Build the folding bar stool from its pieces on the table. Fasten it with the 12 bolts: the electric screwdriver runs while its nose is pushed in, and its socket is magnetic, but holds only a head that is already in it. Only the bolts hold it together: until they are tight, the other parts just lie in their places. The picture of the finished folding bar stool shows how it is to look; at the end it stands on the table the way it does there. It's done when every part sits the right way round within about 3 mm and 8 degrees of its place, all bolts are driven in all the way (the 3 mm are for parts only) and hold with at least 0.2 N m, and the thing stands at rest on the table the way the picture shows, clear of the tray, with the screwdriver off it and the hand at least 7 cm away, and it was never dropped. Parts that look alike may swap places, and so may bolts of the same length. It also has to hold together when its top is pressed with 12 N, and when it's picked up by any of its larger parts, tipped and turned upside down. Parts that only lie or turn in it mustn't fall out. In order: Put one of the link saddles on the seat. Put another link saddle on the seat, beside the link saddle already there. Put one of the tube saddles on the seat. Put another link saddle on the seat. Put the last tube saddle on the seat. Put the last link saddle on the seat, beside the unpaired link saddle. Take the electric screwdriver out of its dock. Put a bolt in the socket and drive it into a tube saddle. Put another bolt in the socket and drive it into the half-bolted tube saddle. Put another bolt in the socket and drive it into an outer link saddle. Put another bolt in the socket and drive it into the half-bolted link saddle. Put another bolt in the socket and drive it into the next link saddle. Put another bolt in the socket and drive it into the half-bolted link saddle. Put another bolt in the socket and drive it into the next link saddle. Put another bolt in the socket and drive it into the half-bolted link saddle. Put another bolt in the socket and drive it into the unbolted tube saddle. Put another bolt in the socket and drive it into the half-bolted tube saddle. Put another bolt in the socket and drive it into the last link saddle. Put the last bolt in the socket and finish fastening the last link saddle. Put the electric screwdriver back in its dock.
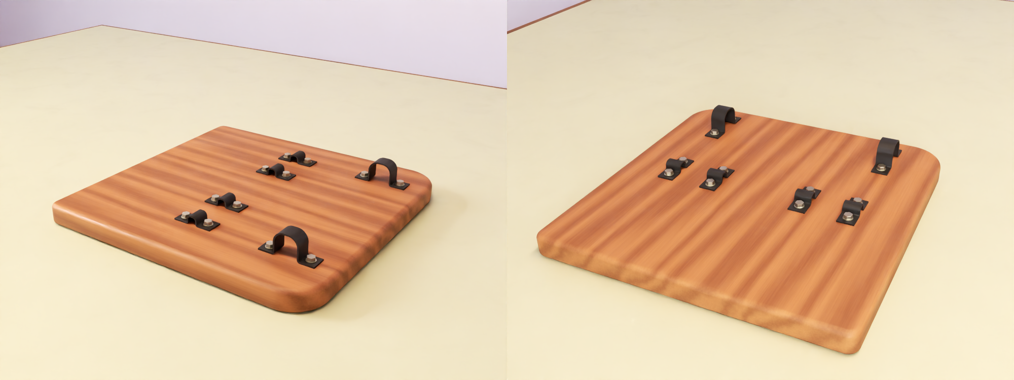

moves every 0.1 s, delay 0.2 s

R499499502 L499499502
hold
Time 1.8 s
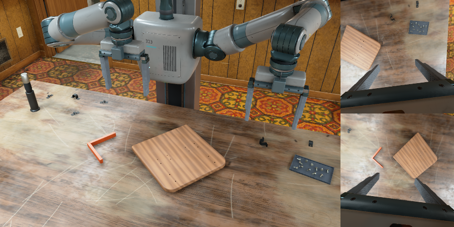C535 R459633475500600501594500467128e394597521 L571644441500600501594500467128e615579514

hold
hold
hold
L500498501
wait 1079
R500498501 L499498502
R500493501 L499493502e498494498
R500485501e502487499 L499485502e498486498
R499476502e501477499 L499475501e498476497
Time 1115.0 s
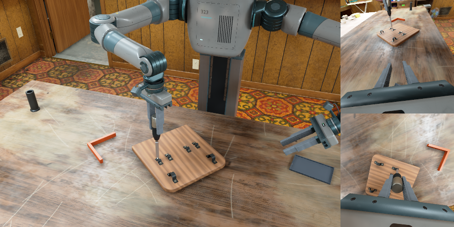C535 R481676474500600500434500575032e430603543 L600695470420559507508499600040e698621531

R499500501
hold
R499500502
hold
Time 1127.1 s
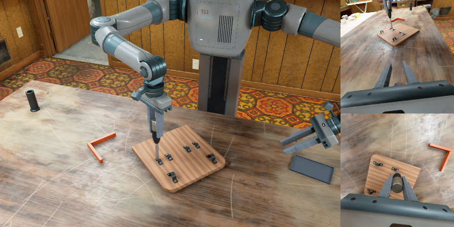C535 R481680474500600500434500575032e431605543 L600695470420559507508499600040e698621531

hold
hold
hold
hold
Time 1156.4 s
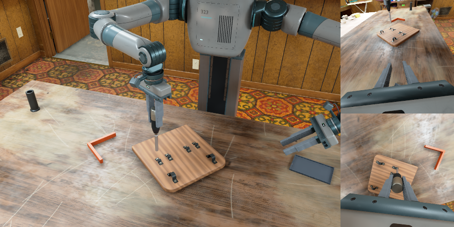C535 R481668475500600500434500575032e430599543 L600695470420559507508499600040e698621531

R460468526500501500500
R446475534500504500500e461487538
R438482539500508500500 Le498499496
R434487541500511500500
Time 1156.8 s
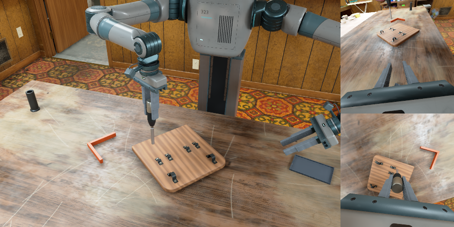C535 R476660478499600500434500575032e426595548 L600695470420559507508499600040e698621531

R432489542501514500500
R432489542501515500500
R432489542501516500500
R433490542500516500500
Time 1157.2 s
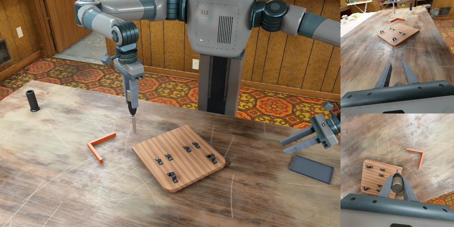C535 R457656490500600500442500581032e412592563 L600695470420559507508499600040e698621530

R433490543500516500500
R433490543500516500500
R433490543500516500500e476500554
R434491544501516500500
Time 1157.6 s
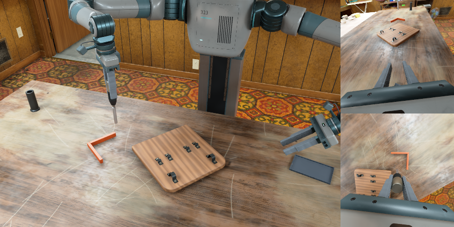C535 R437653502500600500456500590032e401593580 L600695470420559507508499600040e698621530

R434492544501516500500
R435493544500516500500
R434493544500516500500
R434492543500516500500
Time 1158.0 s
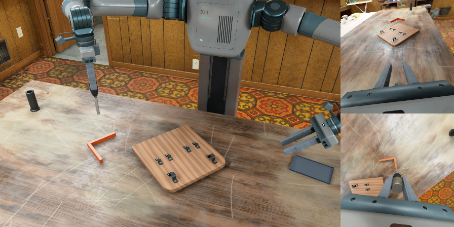C535 R417650515500600500472500596032e394593597 L600695470420559507508499600040e698621530

R435491542500516500500
R435491541500514501500e494501538
R435491541500512501500
R434492542
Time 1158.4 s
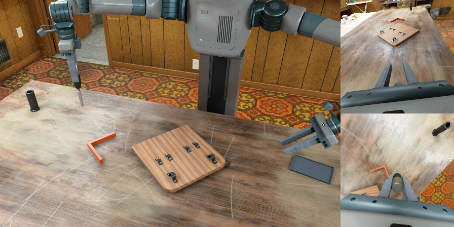C535 R397649528501600500488500599032e390595612 L600695470420559507508499600040e698621530

R434493543
R434492544
R434492543
R434491542
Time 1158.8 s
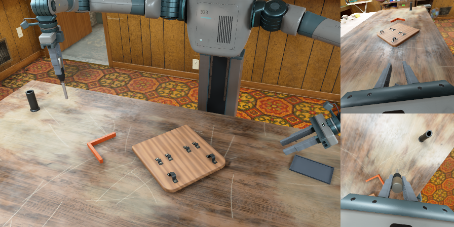C535 R377646540501600500498500600032e389596623 L600695470420559507508499600040e698621530

R434492542
R433492542
R433492542e500495501
R434494542
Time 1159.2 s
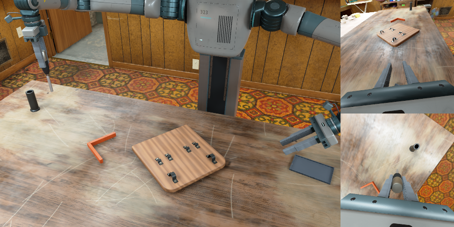C535 R357645553501600500499500600032e389597629 L600695470420559507508499600040e698621530

R436496542
R441500539
R449502534
R460505526
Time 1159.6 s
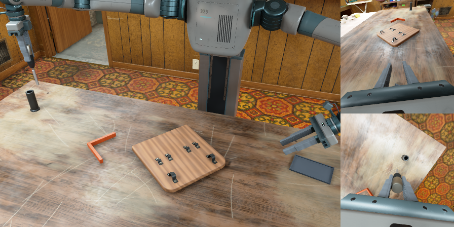C535 R337643565501600500499500600032e389596630 L600695470420559507508499600040e698620530

R471508519
R483508511
R492506506501500501500
hold
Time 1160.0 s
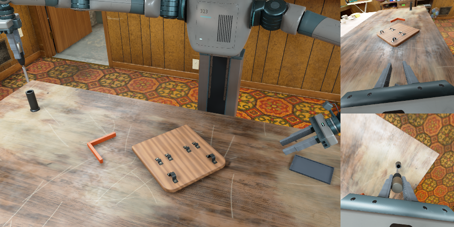C535 R324645574501600499499501600032e389595625 L600695470420559507508499600040e697620530

hold
R501499500
hold
hold
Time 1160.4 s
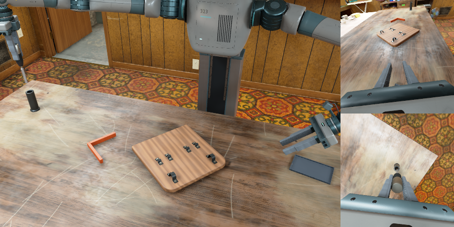C535 R320647576500600500499500600032e389595624 L600695470420559507508499600040e698620530

hold
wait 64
R502505501
R502515501
R502528501
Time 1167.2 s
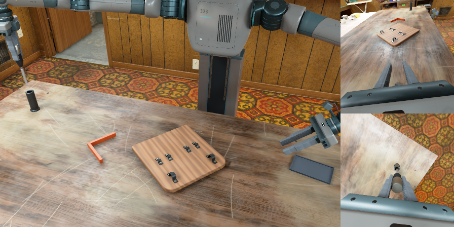C535 R320647576500600500499500600032e389595624 L600695470420559507508499600040e698620530

R501537501
R501543500
R501546500
R502547500
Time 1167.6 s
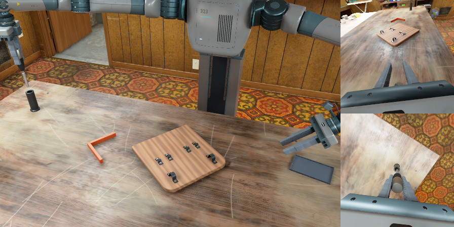C535 R321654576500600501499499600032e389598625 L600695470420559507508499600040e698620530

R503546500
R503545500
R503542501
R502536501
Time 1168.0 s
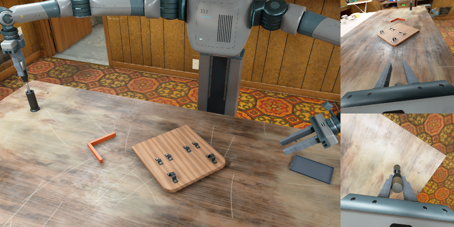C535 R321669575500600501499499600032e388603627 L600695470420559507508499600040e698620530

R501527501500500500500
R501516501
R501508501
hold
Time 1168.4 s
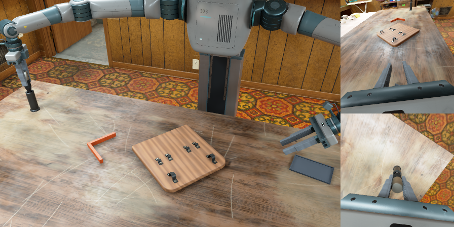C535 R321681575500600501499499600032e388608627 L600695470420559507508499600040e698620530

hold
R501498501
hold
hold
hold
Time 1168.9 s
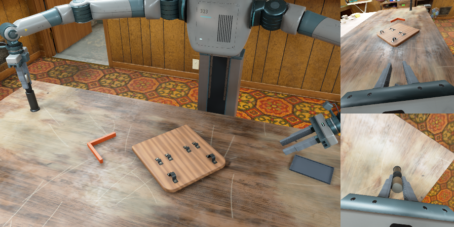C535 R321684575501600501499499600032e388608626 L600695470420559507508499600040e698620530

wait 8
R501498501500500500529
hold
hold
hold
hold
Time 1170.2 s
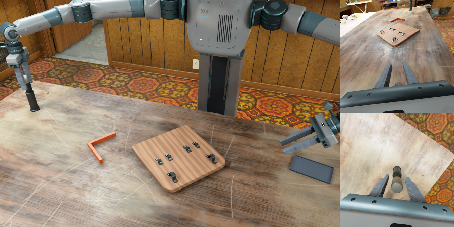C535 R321684576501600501499499600061e388608626 L600695470420559507508499600040e698620530

R501492500
R501481500
R500465499
R500451499e500481495
R503440499 Le500504500
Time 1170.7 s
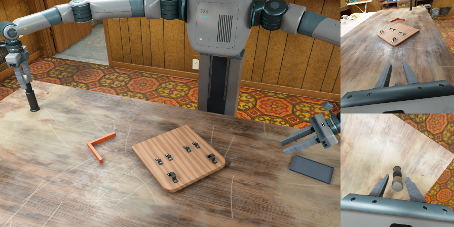C535 R321681575501600501499499600061e388608626 L600695470420559507508499600040e697620530

R508436500e501476502
R521445501
R535458503
R543474504
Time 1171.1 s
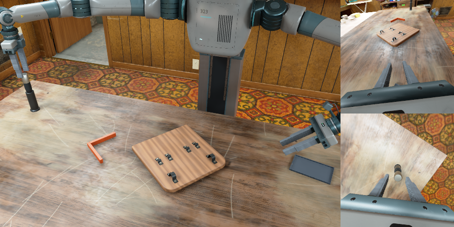C535 R322664575500600500499500600061e388603626 L600695470420559507508499600040e697620530

R543485504
R535491503
R527495502
R517497502
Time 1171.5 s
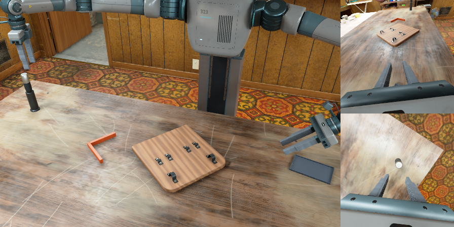C535 R333656575500600501499499600061e389600637 L600695470420559507508499600040e698621530

hold
hold
hold
hold
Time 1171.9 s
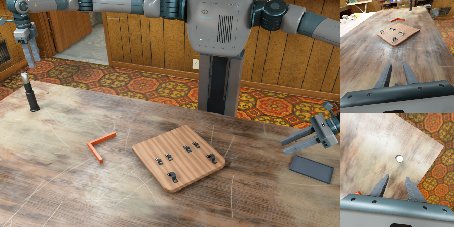C535 R338655575500600501499499600061e389601642 L600695470420559507508499600040e698621530

hold
hold
hold
hold
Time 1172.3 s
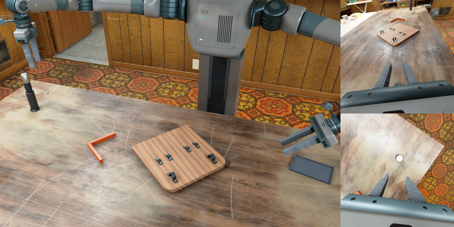C535 R338655575501600501499499600061e389601642 L600695470420559507508499600040e698621530

hold
hold
hold
hold
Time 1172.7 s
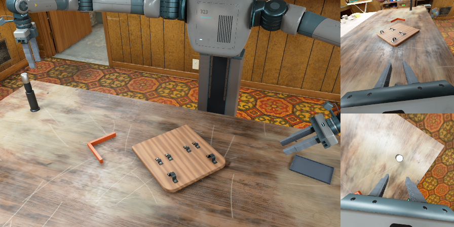C535 R338655575501600501499499600061e389601642 L600695470420559507508499600040e698621530

done
